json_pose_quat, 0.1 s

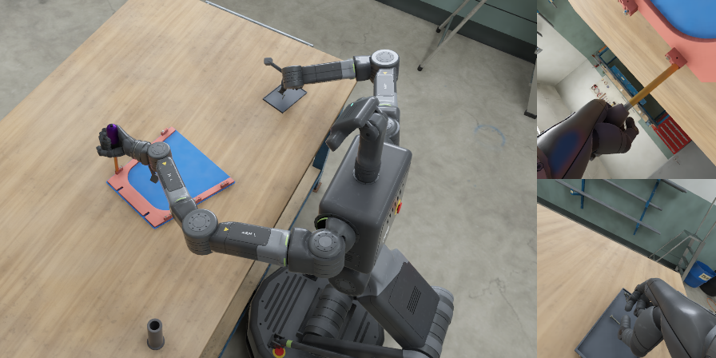R 465 -508 32, 24 -4 -97, -5 -100 3, 0, tips 17 36 107, 19 58 108, 6 43 74, -10 40 66, -21 39 60. L 821 145 153, 78 62 -9, -60 78 16, 0, tips 35 -62 104, 20 -35 71, 6 -34 71, -9 -30 67, -21 -28 65. Base. Camera 2 1030 1631, 17 -57 -80, -89 -43 12
{"right": {"position": [0.465, -0.508, 0.032], "rotation": [0.019, 0.992, -0.023, 0.120], "gripper": 0.000, "thumb": [0.017, 0.036, 0.107], "index": [0.019, 0.058, 0.108], "middle": [0.006, 0.043, 0.074], "ring": [-0.010, 0.040, 0.066], "little": [-0.021, 0.039, 0.060]}, "left": {"position": [0.821, 0.145, 0.153], "rotation": [0.619, -0.185, 0.714, 0.271], "gripper": 0.000, "thumb": [0.035, -0.062, 0.104], "index": [0.020, -0.035, 0.071], "middle": [0.006, -0.034, 0.071], "ring": [-0.009, -0.030, 0.067], "little": [-0.021, -0.028, 0.065]}, "base": [0.000, 0.000, 0.000]}

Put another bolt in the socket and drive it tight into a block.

{"right": {"thumb": [0.017, 0.036, 0.106], "index": [0.018, 0.059, 0.108]}, "left": {"position": [0.821, 0.145, 0.146], "rotation": [0.620, -0.181, 0.713, 0.274], "thumb": [0.034, -0.064, 0.103], "index": [0.021, -0.044, 0.057], "middle": [0.005, -0.042, 0.056], "ring": [-0.010, -0.040, 0.050], "little": [-0.021, -0.040, 0.047]}}
